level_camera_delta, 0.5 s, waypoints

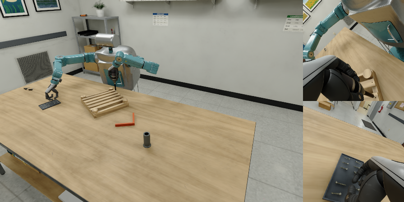R -838 735 1358, 22 96 -15, -85 11 -52, 1, tips 18 35 107, 18 59 108, 6 43 74. L -324 589 1446, 5 100 -4, 86 -6 -50, 24, tips 13 -24 123, 23 -61 124, 6 -65 125. Base. Camera 761, -1 49 87, 100 2 0

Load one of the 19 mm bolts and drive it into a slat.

R500500500500500500499t500500500i500500500m500500499 L502496499501497499485t505468488i498514494m499520490 B500500500
